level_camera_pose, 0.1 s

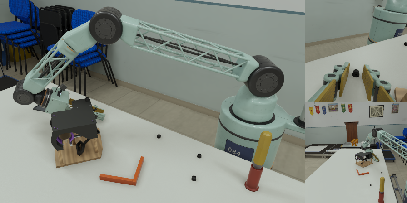R -250 675 1057, 85 46 24, 27 0 -96, 34. Base. Camera 1461, 1 49 87, 100 -2 0
R437669514585546524527500404034 B500500500

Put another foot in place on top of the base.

R437668514585547524527500404034
